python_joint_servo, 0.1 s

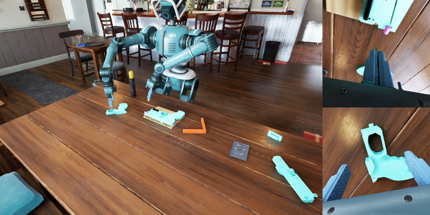R joints 91 8 -121 47 -66 69 77, 600 -108 843, -1 0 -100, -68 -74 1, 91. L joints 107 39 -126 109 -87 42 -18, 468 115 890, 19 -30 -93, 98 13 16, 0. Torso joints 382. Base. Camera 1280 825 1443, -69 -52 -51, -59 80 -3
right.servo_j([1.595, 0.135, -2.120, 0.827, -1.157, 1.199, 1.349])
right.gripper.move(0.091)
left.servo_j([1.875, 0.675, -2.198, 1.895, -1.524, 0.728, -0.312])
left.gripper.move(0.000)
torso.move(0.382)
base.move(0.000, 0.000, 0.000)

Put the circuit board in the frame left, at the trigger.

left.servo_j([1.865, 0.681, -2.192, 1.870, -1.493, 0.766, -0.524])
